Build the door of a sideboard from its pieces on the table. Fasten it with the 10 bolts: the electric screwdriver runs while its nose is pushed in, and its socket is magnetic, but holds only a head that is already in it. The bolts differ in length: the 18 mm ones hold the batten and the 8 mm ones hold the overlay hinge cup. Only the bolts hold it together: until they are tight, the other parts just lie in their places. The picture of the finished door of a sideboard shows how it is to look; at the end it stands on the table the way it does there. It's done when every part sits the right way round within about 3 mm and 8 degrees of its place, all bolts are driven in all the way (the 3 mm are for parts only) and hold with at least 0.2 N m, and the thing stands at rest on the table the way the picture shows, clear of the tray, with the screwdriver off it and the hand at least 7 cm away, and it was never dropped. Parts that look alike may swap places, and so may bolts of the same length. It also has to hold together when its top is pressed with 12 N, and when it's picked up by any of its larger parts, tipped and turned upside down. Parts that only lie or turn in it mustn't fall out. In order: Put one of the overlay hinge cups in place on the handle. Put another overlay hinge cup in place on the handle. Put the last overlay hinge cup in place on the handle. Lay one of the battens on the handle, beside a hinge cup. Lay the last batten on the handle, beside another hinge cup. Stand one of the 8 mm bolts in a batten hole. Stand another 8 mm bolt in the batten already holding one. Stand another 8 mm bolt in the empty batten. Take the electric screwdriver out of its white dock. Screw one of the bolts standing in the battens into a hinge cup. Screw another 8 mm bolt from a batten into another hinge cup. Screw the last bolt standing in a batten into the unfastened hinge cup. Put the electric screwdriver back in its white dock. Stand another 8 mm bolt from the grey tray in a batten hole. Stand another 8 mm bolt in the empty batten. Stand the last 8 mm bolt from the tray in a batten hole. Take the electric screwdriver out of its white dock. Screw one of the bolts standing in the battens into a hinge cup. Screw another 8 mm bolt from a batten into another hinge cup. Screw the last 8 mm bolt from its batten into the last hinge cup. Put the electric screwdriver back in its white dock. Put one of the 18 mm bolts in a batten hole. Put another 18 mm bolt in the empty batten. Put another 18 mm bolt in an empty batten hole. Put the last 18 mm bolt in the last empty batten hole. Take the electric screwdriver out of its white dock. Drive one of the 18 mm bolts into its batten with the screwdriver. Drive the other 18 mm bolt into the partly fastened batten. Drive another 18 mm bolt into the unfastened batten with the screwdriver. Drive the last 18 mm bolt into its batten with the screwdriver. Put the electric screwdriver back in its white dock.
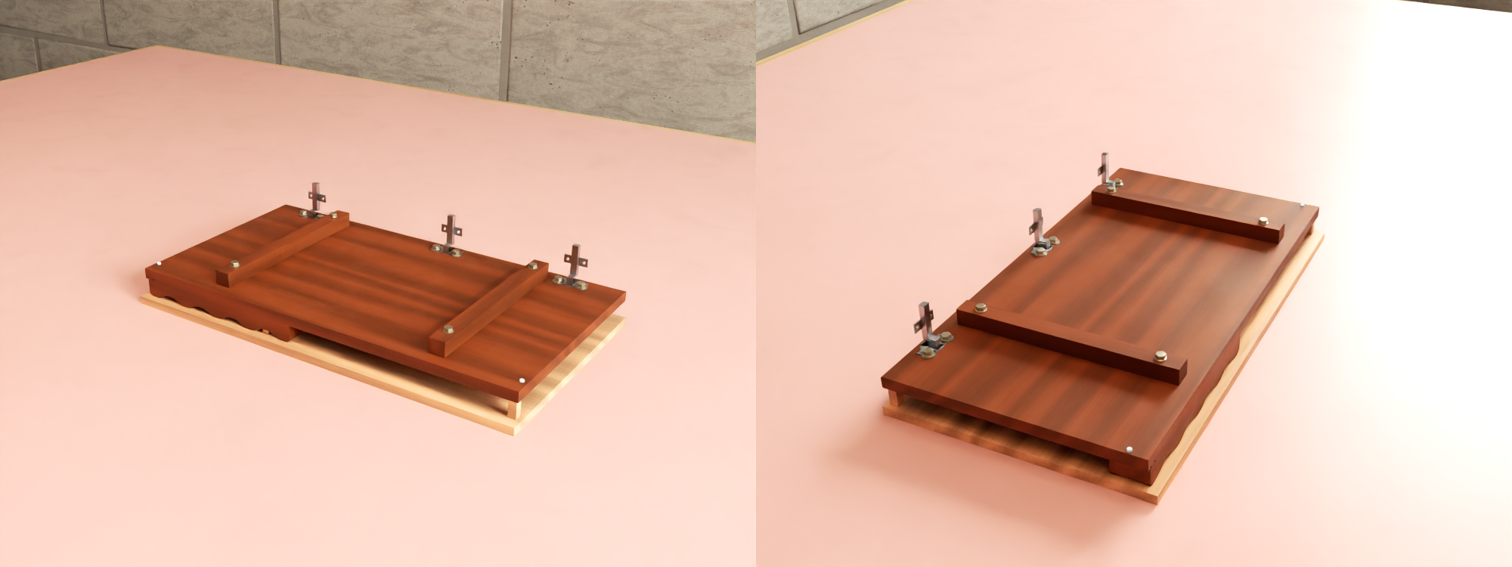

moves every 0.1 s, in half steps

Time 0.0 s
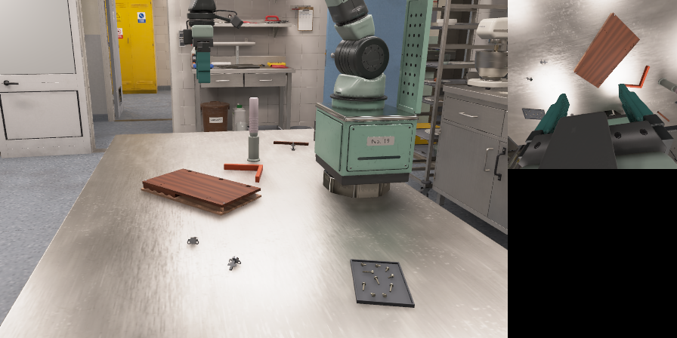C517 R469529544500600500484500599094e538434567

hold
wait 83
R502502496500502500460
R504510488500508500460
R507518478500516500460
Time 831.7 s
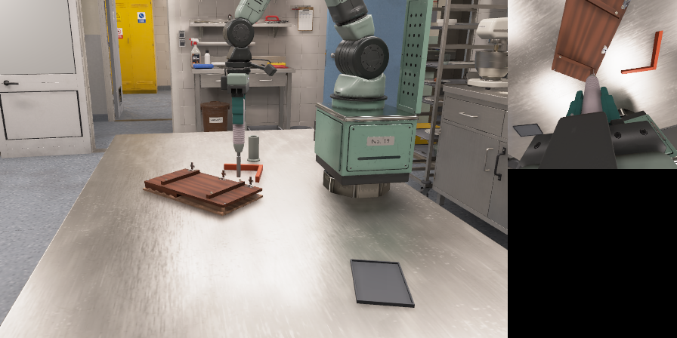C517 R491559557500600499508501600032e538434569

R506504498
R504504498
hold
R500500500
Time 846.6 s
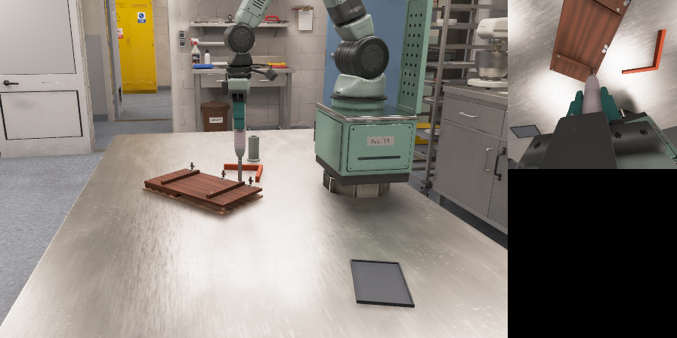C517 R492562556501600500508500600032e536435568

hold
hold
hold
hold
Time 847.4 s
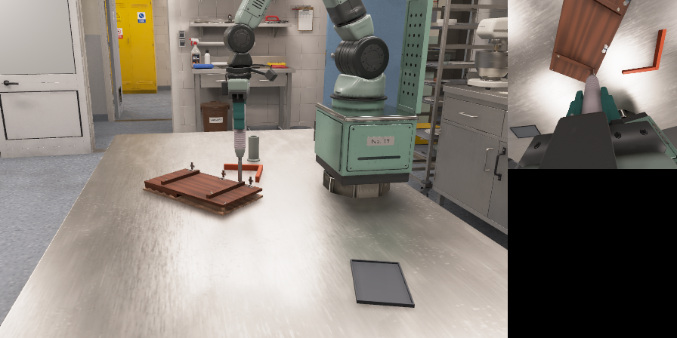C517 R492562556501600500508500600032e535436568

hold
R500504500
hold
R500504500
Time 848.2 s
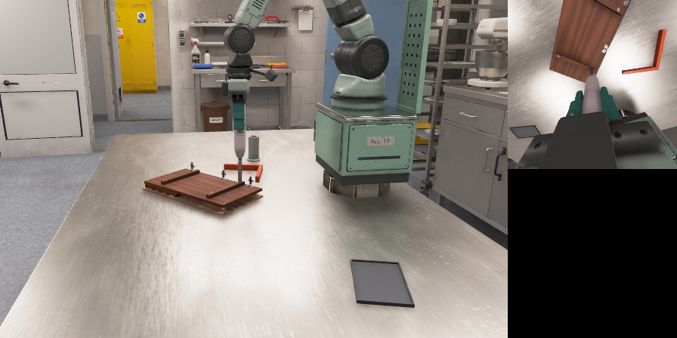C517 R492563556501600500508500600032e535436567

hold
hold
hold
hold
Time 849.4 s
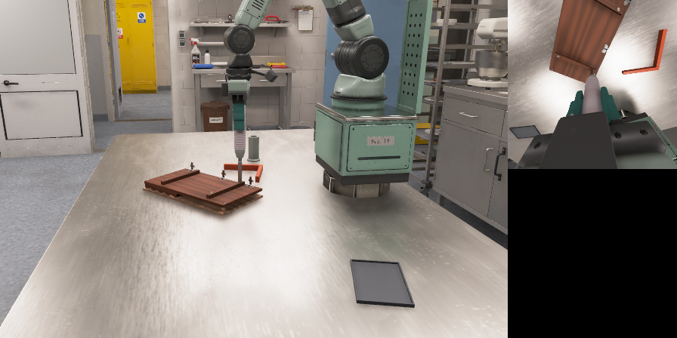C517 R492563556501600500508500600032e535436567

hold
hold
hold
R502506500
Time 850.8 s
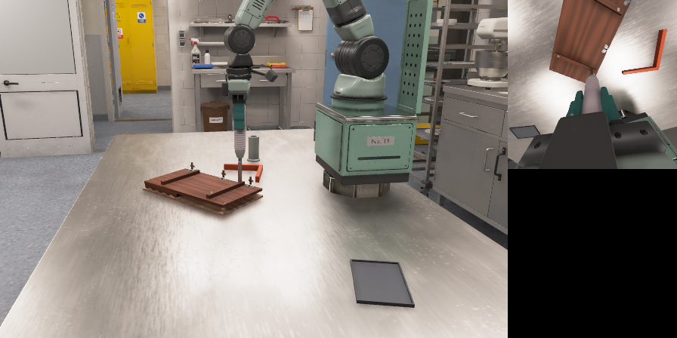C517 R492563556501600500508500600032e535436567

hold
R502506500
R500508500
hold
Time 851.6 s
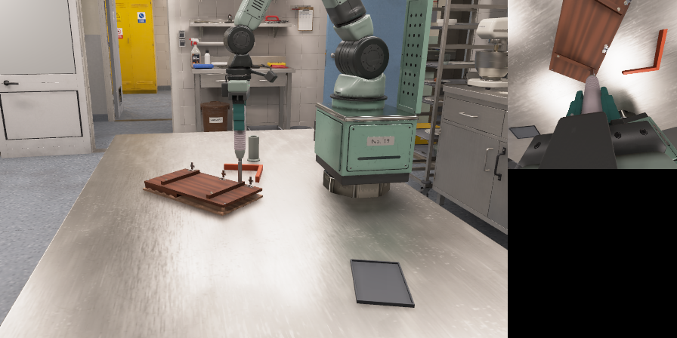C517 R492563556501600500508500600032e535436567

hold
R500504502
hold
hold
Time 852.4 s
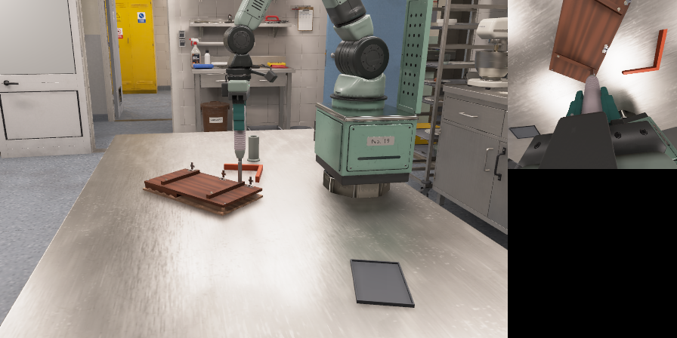C517 R492563556501600500508500600032e535436567

hold
hold
R502502502
R502500502
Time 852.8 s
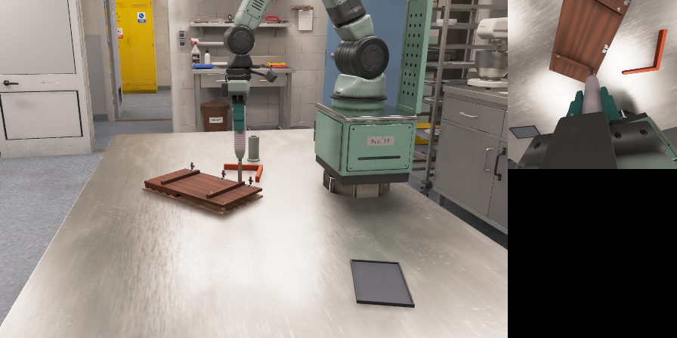C517 R492563556501600500508500600032e535436567

R502498504498500500500
R502498510494500502500
R503500520488500502500
R503502528482500501500
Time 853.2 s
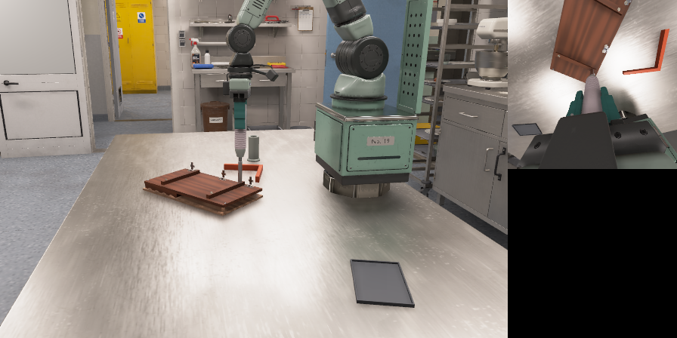C517 R492563558500600495507505600032e535435572

R505504536476500501500
R505506538474500501500
R505508540476500501500
R505508540476500501500
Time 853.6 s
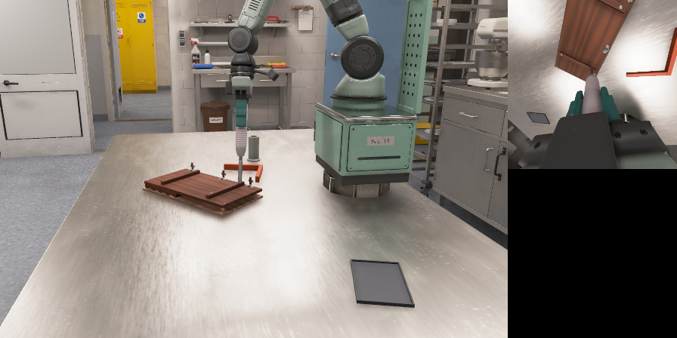C517 R493564565498597475507525597032e534436589

R505508536478500501500
R505508534482500501500
R503506524488500502500
R501502514492500500500
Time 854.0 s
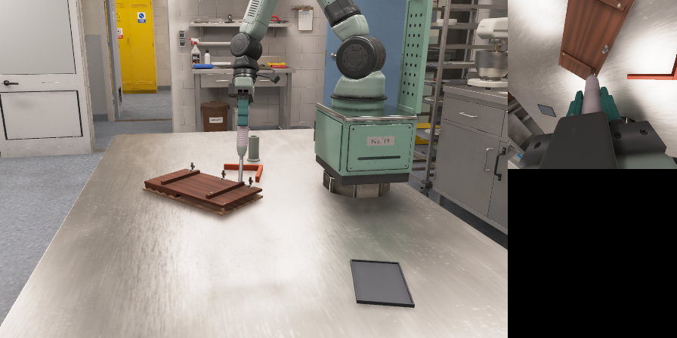C517 R494565572497592461507539592032e533439603

R500498506
R500494502
R500494500
hold
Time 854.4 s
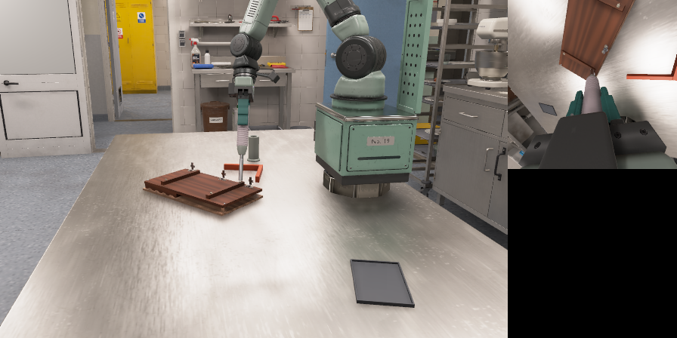C517 R494565572497592460507540592032e533439604

hold
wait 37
R500492498
R500486496502500500500
R499478486510500500500
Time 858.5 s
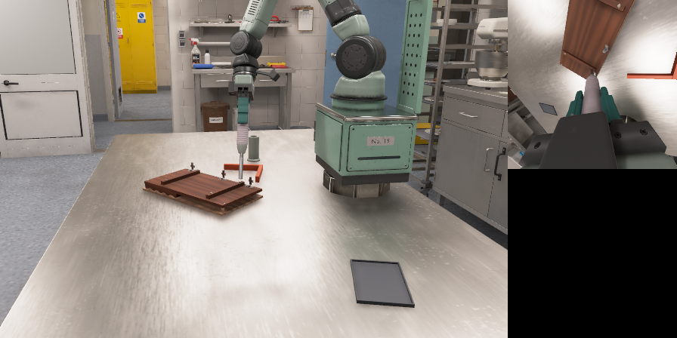C517 R494563572497592462507539592032e534438603

R497472478518500499500
R498460492516502499500
R501450522510506498500
R506450560508510498500
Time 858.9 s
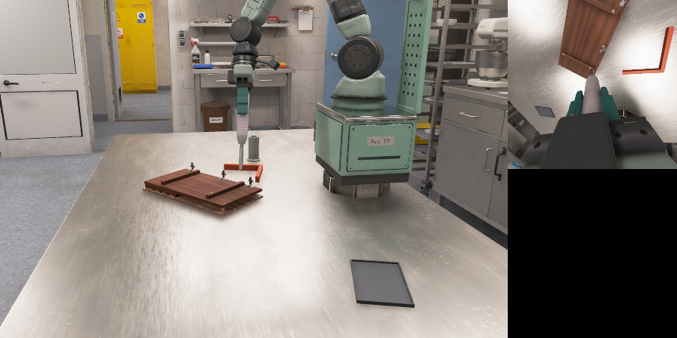C517 R494555573497596471510529595032e541432593

R509454586510514498500
R510464600510516498500
R510470604512516498500
R512476609512516496500
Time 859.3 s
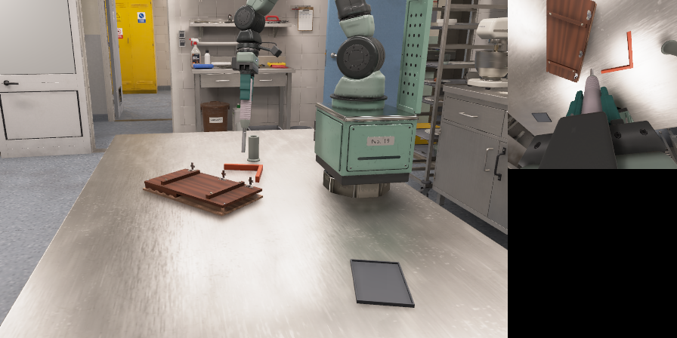C517 R496548593496598479520521596032e550429592

R512480611512518496500
R510484610512518496500
R510486612512518496500
R510490610512518496500
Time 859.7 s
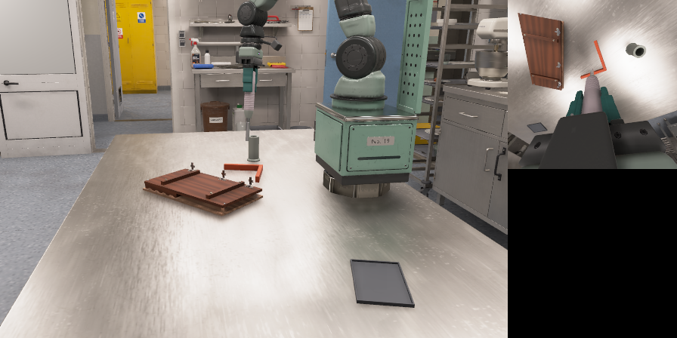C517 R499545616497599488533513594032e552429595

R510492610512518496500
R512496611512516494500
R512498611512516494500
R512506605510516494500
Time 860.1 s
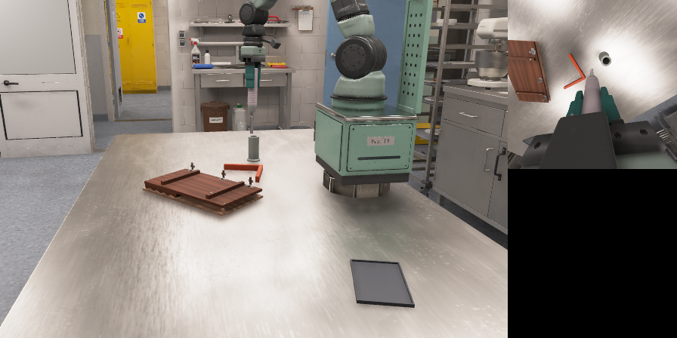C517 R501544638499600496544504590032e550431601

R511512588508514496500
R508514560506510496500
R501514524
R498528504
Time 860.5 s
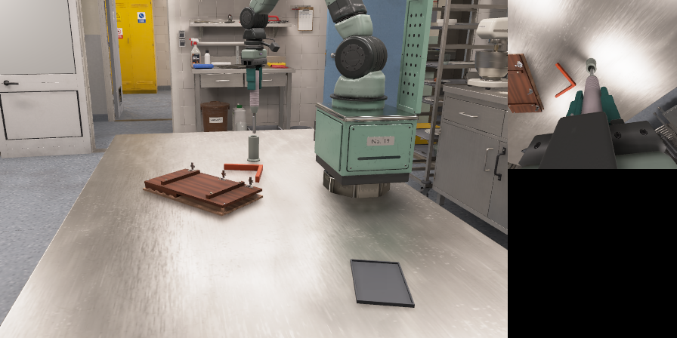C517 R502548648501600500549500587032e545434606

R500548498
R500560498
R500560500
R500556502
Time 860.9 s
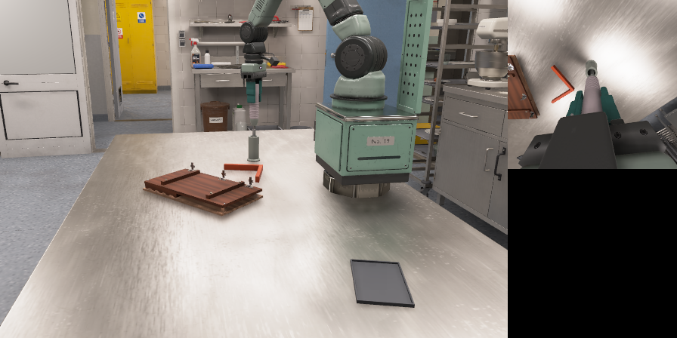C517 R502560648501600500549500587032e540438611

R500550500
R500538498
R500528498
R500516500
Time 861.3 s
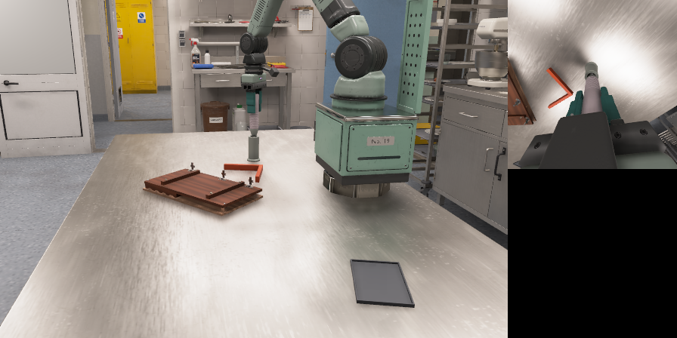C517 R502568648501600500549500587032e535442615

hold
hold
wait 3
R500502498
R500504498
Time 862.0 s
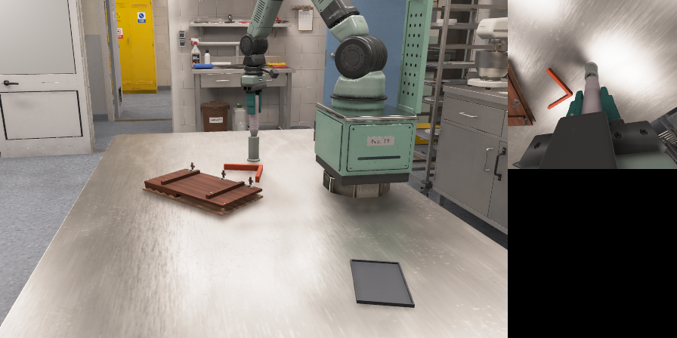C517 R502568648501600500549500587032e534442615

R500506498
R500506500
R500504500
R500504500
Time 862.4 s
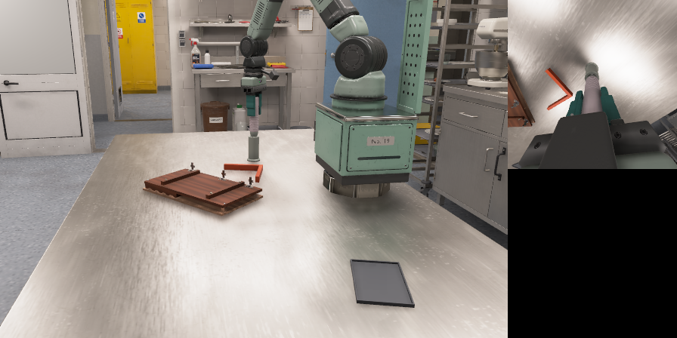C517 R502570648501600500549500587032e534443616

R500504500
R500504500
hold
R502502500
R502502500
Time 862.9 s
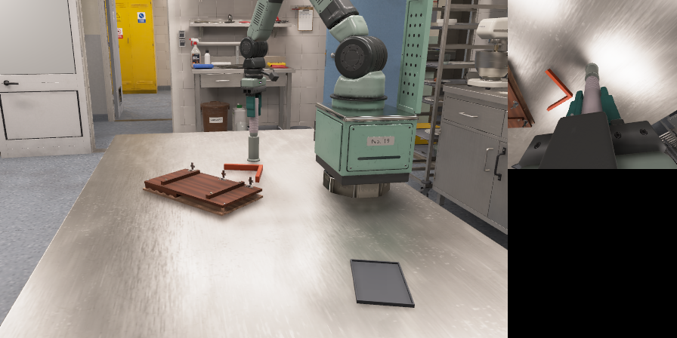C517 R502571648500600500549500587032e533444616

R502504500
R500498500
hold
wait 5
R502500500500500500524
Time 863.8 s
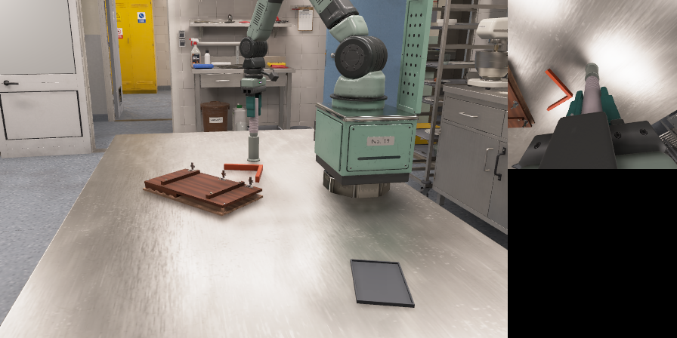C517 R502571648501600500549500587032e533444616

hold
hold
hold
hold
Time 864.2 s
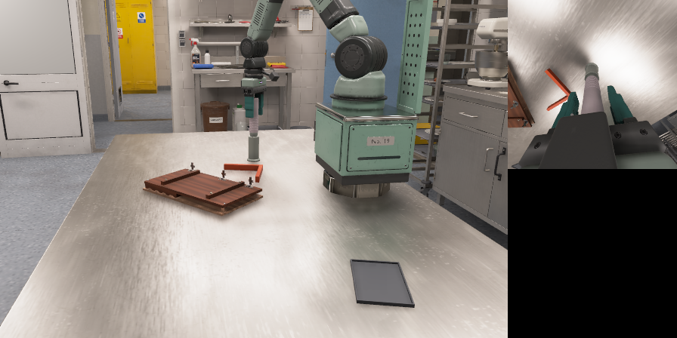C517 R502571648501600500549500587056e533444616

hold
hold
R500490500
R500476500
R500462500
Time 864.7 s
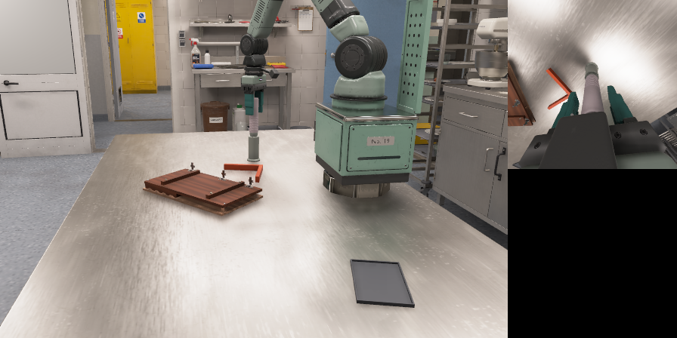C517 R502567648501600500549500587056e535442615

R500456500500500500514
R500450500
R500450500
R500450500
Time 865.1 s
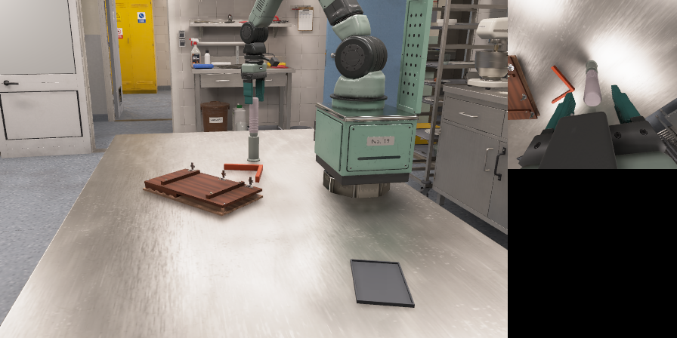C517 R502557648501600500549500587070e540438611

R500450500
R500456500
R500466500
R500476500
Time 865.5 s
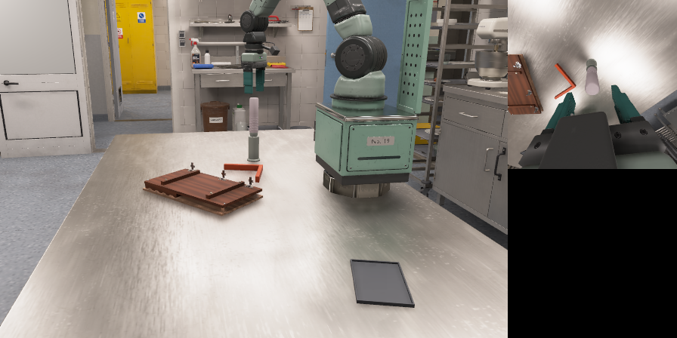C517 R502549648501600500549500587070e544434607

R500480500
R500488500
hold
hold
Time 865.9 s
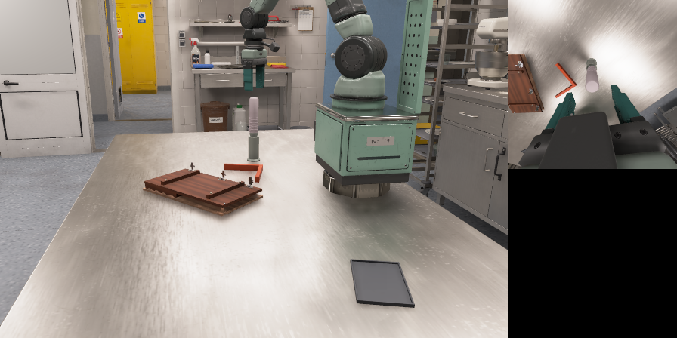C517 R502547648501600500549500587070e546434606

hold
hold
hold
hold
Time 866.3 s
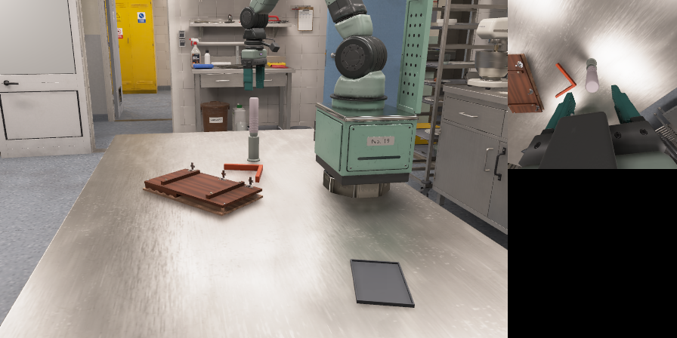C517 R502547648501600500549500587070e545434606

hold
hold
hold
hold
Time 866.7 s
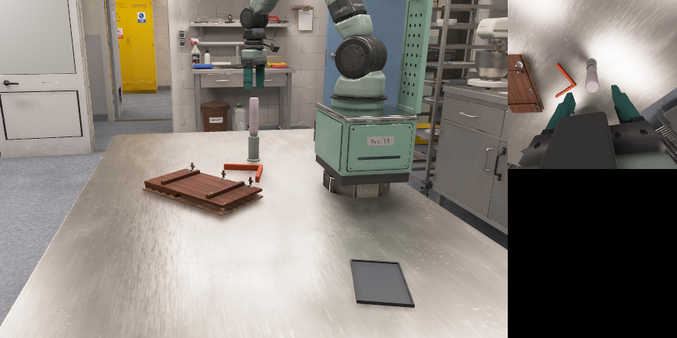C517 R502547648501600500549500587070e545434606

done
